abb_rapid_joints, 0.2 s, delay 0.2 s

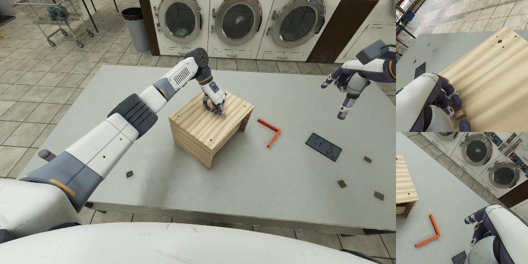R joints 52 70 -26 125 69 -92 41, 479 -330 411, 0 0 -100, 100 0 0, 72, tips 15 -12 123, 15 105 124, 6 44 74, -10 40 66, -21 39 60. L joints 67 -2 -49 36 80 -95 -93, 608 -16 190, 1 2 -100, 55 84 2, 13, tips 17 -27 107, 17 -67 107, 6 -43 74, -10 -40 66, -21 -39 60. Torso joints 770. Base. Camera 122 6 711, 58 5 -81, 9 -100 0
T_ROB_R: MoveAbsJ [52.0,70.4,-26.3,124.9,68.6,-92.5,41.4], vmax, fine, tool0;
T_ROB_R: g_MoveTo 71.8;
T_ROB_R: Set_thumb [15.1,-12.3,123.0];
T_ROB_R: Set_index [15.0,105.4,123.7];
T_ROB_R: Set_middle [6.0,43.7,74.5];
T_ROB_R: Set_ring [-9.7,40.2,66.3];
T_ROB_R: Set_little [-20.8,39.3,59.8];
T_ROB_L: MoveAbsJ [66.9,-1.7,-49.3,36.0,79.8,-94.8,-92.7], vmax, fine, tool0;
T_ROB_L: g_MoveTo 12.8;
T_ROB_L: Set_thumb [17.4,-27.2,106.8];
T_ROB_L: Set_index [17.4,-66.8,107.5];
T_ROB_L: Set_middle [6.3,-43.3,73.8];
T_ROB_L: Set_ring [-10.1,-40.1,66.1];
T_ROB_L: Set_little [-21.2,-38.9,59.6];
Set_torso [769.7];
Set_base [0.0,0.0,0.0];

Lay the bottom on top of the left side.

T_ROB_R: MoveAbsJ [50.7,70.6,-26.6,124.0,67.7,-91.8,42.8], vmax, fine, tool0;
T_ROB_R: g_MoveTo 51.9;
T_ROB_R: Set_thumb [15.1,-0.3,124.0];
T_ROB_R: Set_index [15.0,87.8,121.1];
T_ROB_R: Set_middle [6.0,43.7,74.4];
T_ROB_R: Set_ring [-9.8,40.3,66.3];
T_ROB_R: Set_little [-20.7,39.3,59.8];
T_ROB_L: MoveAbsJ [67.3,-1.2,-49.0,37.9,80.0,-95.8,-91.2], vmax, fine, tool0;
T_ROB_L: g_MoveTo 27.5;
T_ROB_L: Set_thumb [16.4,-18.2,106.8];
T_ROB_L: Set_index [15.2,-79.1,108.8];
T_ROB_L: Set_middle [6.3,-43.4,73.5];
T_ROB_L: Set_ring [-10.1,-40.2,66.1];
T_ROB_L: Set_little [-21.2,-39.1,59.3];
Set_base [0.0,-0.1,0.0];
